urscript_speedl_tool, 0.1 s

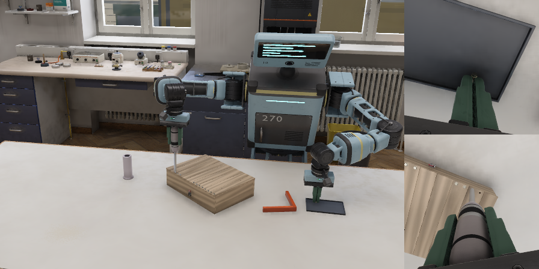R -106 660 1602, -1 100 -3, -97 0 25, 32. L 468 868 1505, 1 100 7, -99 0 14, 2. Base. Camera 1643, 0 37 93, 100 -1 0

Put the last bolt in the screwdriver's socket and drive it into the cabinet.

speedl(in_tool([0.000, 0.000, 0.000, 0.00, 0.00, 0.00]), a=5) # right
rq_move(255) # right
speedl(in_tool([-0.001, -0.002, -0.005, 0.00, 0.00, 0.00]), a=5) # left
rq_move(255) # left
set_base([0.000, 0.000, 0.00])
